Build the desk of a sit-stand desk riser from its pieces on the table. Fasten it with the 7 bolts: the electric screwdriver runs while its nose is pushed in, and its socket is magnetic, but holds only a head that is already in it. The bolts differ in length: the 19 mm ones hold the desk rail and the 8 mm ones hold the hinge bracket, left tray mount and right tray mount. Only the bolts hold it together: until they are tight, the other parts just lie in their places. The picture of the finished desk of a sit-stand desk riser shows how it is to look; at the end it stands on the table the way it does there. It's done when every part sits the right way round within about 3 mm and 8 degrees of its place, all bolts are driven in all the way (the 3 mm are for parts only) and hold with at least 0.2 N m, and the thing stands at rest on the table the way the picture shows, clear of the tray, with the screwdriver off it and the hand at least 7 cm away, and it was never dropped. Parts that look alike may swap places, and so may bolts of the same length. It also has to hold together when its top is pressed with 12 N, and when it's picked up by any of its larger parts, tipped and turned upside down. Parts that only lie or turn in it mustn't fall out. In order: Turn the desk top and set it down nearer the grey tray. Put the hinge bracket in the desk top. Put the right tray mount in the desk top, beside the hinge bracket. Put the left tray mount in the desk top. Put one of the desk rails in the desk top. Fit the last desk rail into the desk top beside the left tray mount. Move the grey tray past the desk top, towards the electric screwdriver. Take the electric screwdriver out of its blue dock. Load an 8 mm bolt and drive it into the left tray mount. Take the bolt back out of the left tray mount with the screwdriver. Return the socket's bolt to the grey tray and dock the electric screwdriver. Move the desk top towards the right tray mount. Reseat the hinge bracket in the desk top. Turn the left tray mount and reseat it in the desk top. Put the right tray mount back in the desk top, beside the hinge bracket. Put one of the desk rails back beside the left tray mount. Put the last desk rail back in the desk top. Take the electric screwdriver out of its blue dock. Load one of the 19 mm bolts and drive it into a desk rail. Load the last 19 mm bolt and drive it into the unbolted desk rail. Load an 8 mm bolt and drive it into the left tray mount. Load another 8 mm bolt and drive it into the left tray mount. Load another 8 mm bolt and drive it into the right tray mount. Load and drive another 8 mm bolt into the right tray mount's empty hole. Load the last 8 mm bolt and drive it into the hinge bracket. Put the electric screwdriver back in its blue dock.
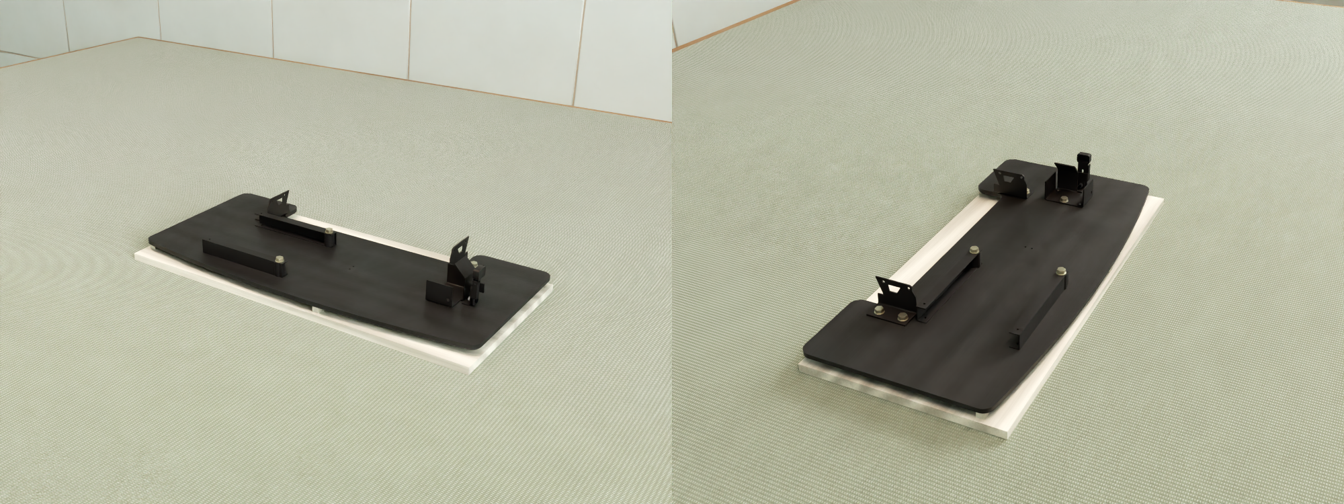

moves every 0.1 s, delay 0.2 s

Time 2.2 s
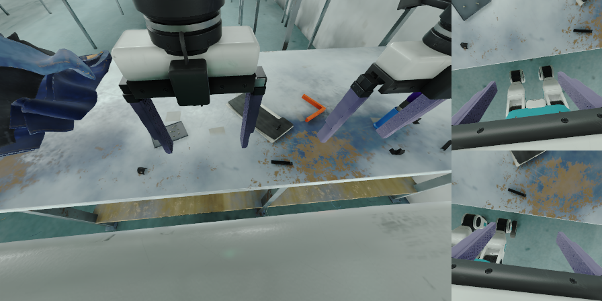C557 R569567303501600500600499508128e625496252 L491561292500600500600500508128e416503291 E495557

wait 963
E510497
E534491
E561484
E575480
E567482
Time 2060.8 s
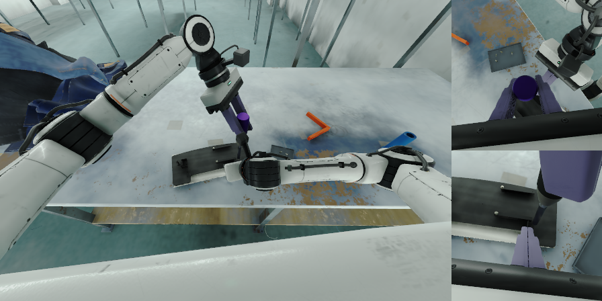C554 R510627325487582556597500523000e594575291 L515588329546586479459500409037e431555297 E494554

hold
hold
hold
hold
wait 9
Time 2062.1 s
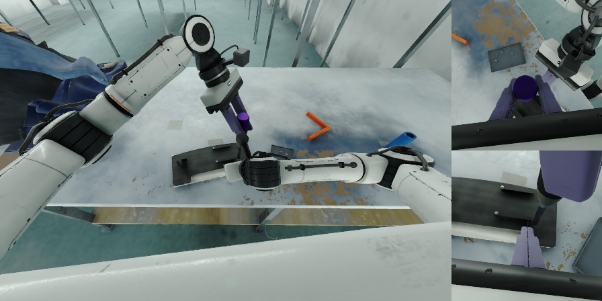C554 R510627325487582556597500523000e594575291 L515588329546586479459500409037e431555297 E494554

hold
hold
hold
hold
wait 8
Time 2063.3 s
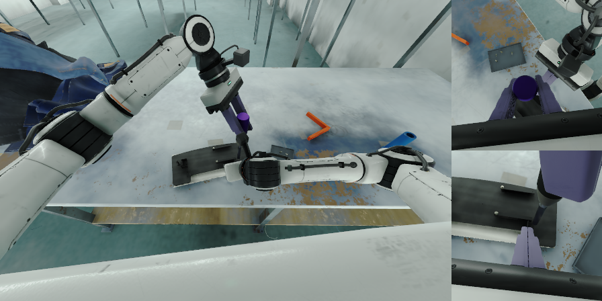C554 R510627325487582556597500523000e594575291 L515588329546586479459500409037e431555297 E494554

hold
hold
hold
hold
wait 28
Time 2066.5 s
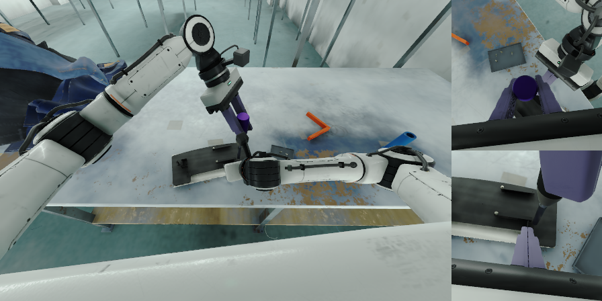C554 R510627325487582556597500523000e594575291 L515588329546586479459500409037e431555297 E494554

hold
hold
hold
hold
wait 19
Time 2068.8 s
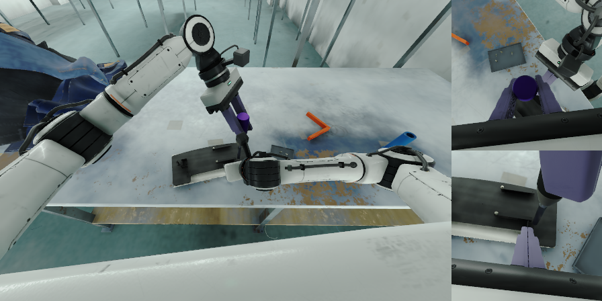C554 R510627325487582556597500523000e594575291 L515588329546586479459500409037e431555297 E494554

hold
hold
hold
hold
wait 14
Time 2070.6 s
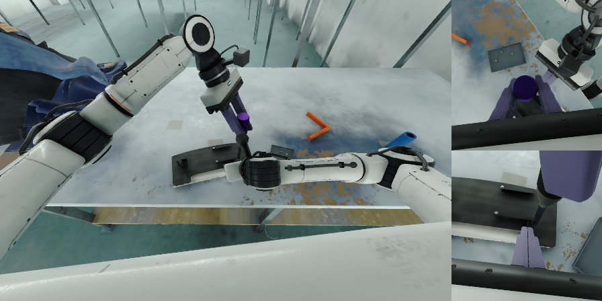C554 R510627325487582556597500523000e594575291 L515588329546586479459500409037e431555297 E494554

hold
hold
hold
hold
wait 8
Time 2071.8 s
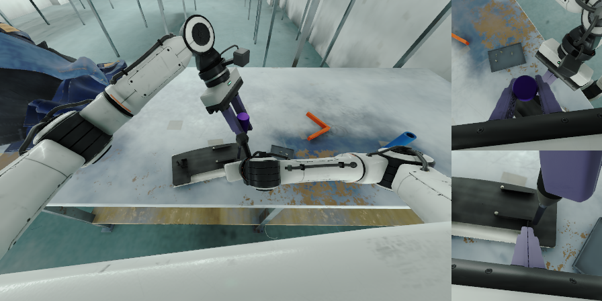C554 R510627325487582556597500523000e594575291 L515588329546586479459500409037e431555297 E494554

hold
hold
hold
hold
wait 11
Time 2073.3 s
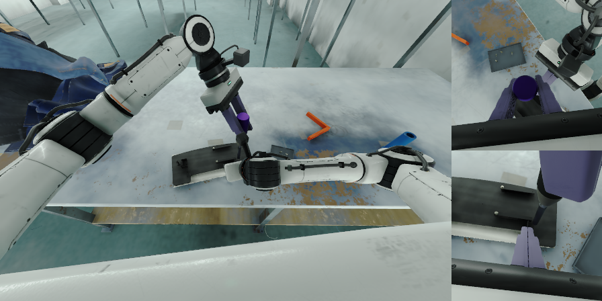C554 R510627325487582556597500523000e594575291 L515588329546586479459500409037e431555297 E494554

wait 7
R501499500
hold
R500500500
hold
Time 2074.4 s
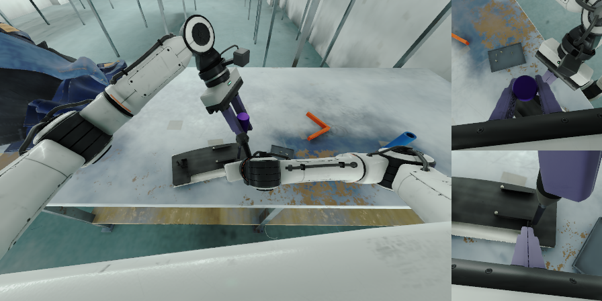C554 R510626325487582556597500523000e594575291 L515588329546586479459500409037e431555297 E494554

hold
hold
hold
hold
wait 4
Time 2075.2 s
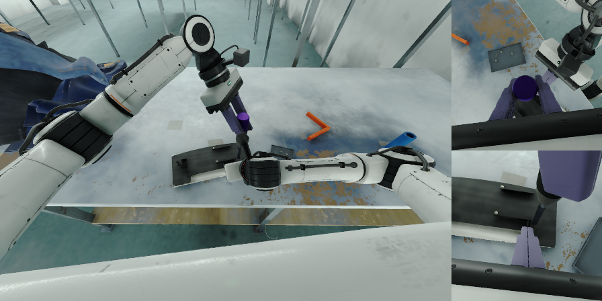C554 R510627325487582556597500523000e594575291 L515588329546586479459500409037e431555297 E494554

hold
hold
hold
hold
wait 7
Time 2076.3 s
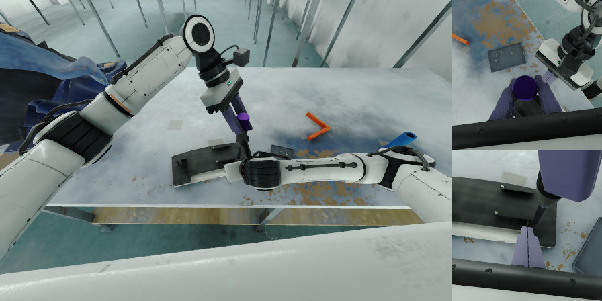C554 R510627325487582556597500523000e594575291 L515588329546586479459500409037e431555297 E494554

hold
hold
hold
hold
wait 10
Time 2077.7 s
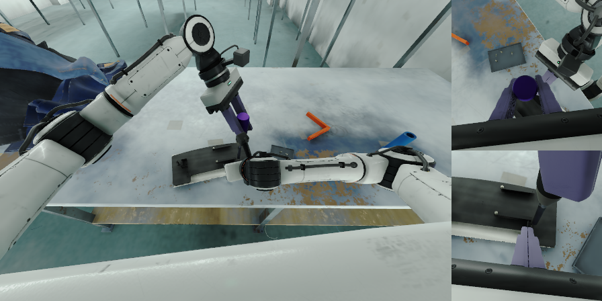C554 R510627325487582556597500523000e594575291 L515588329546586479459500409037e431555297 E494554

hold
hold
hold
hold
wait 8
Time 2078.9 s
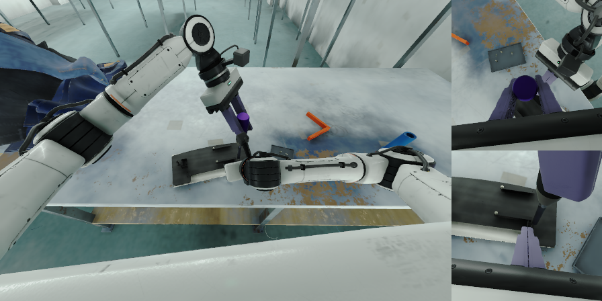C554 R510627325487582556597500523000e594575291 L515588329546586479459500409037e431555297 E494554

hold
hold
hold
hold
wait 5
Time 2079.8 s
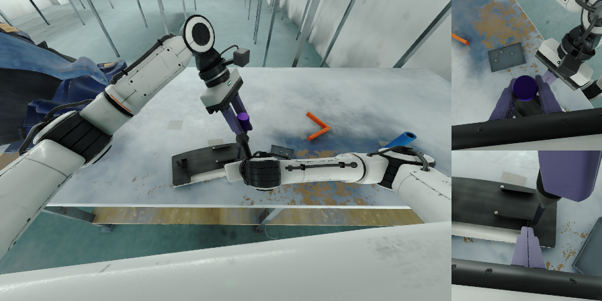C554 R510627325487582556597500523000e594575291 L515588329546586479459500409037e431555297 E494554

hold
hold
hold
hold
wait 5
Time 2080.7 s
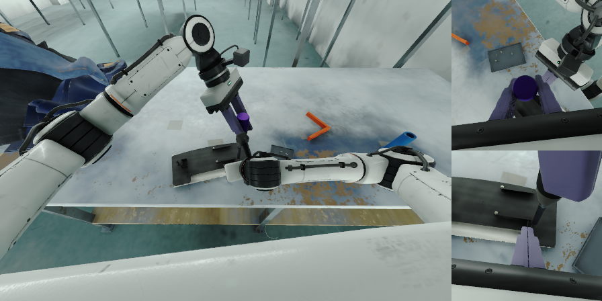C554 R510627325487582556597500523000e594575291 L515588329546586479459500409037e431555297 E494554

hold
hold
hold
hold
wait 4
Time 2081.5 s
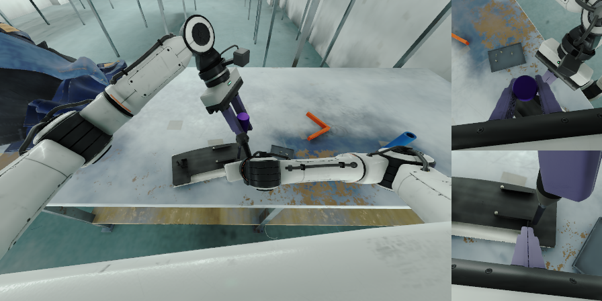C554 R510627325487582556597500523000e594575291 L515588329546586479459500409037e431555297 E494554

hold
hold
hold
hold
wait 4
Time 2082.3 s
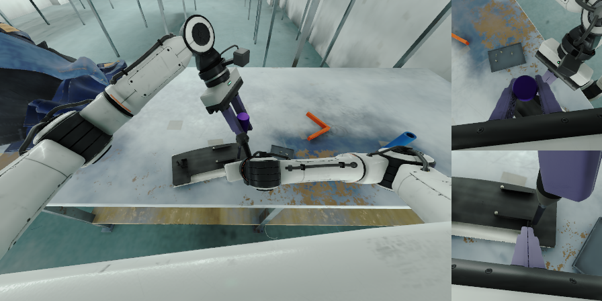C554 R510627325487582556597500523000e594575291 L515588329546586479459500409037e431555297 E494554

hold
hold
hold
hold
hold
